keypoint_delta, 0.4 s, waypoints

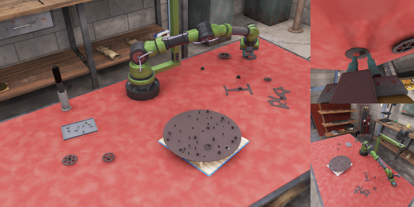R 468 886 1652, 11 83 55, -98 1 18, 31. Camera 917, -4 59 81, 100 6 0

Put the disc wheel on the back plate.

R499512497499499501499499501
